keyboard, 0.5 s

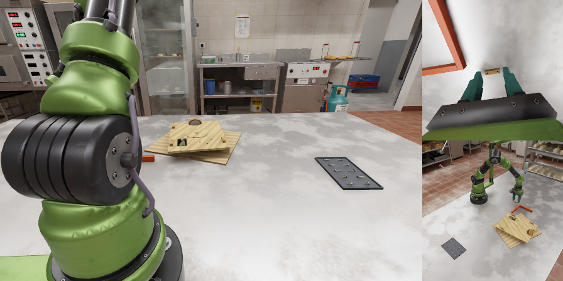R -334 288 457, 0 100 0, 4 0 -100, 46. Camera 314, -1 43 90, 100 1 0

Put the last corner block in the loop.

> f12
